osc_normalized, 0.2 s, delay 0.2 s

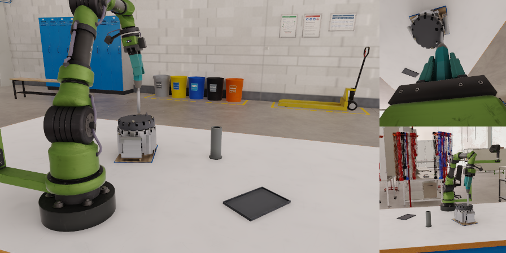R 457 78 297, 5 -20 -98, 96 29 -1, 36. Camera -504 -452 383, 91 31 -26, 33 -94 1

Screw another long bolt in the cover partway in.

[0.000, 0.000, 0.000, 0.000, 0.000, 0.000, 0.99]
